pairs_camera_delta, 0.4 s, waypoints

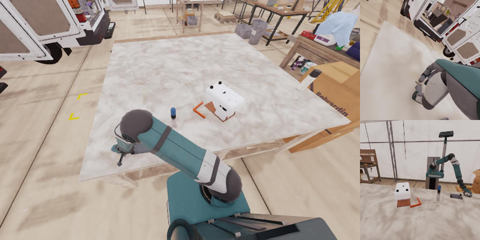R -402 234 826, -4 58 82, -91 -35 20, 2, tips 17 34 106, 18 60 108, 6 43 74. Base. Camera 800, 0 -59 -80

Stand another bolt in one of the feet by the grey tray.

position x=+1 y=+2 z=+3 grip=-1 thumb thumb_x=+0 thumb_y=+1 thumb_z=+0 index index_x=+0 index_y=-1 index_z=+0 middle middle_x=-1 middle_y=+1 middle_z=+0 | base forward=+0 left=+0 turn_left=+0.0
